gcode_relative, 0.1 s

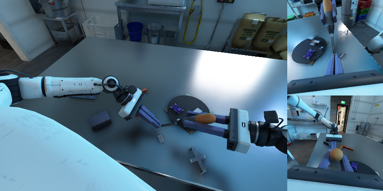R 440 47 914, -12 96 -26, 99 11 -6, 34. L 419 155 807, 14 -77 -62, -98 -18 0, 3. Base. Head 33 47. Camera 137 43 1318, 57 37 -74, 54 -84 0

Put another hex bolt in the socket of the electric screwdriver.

T1 G91 G1 X-0.3 Y0.5 Z-0.5 A0.0 B0.0 C0.0 S0.0
T2 G91 G1 X-0.4 Y-0.1 Z0.3 A0.0 B0.0 C0.0 S5.6
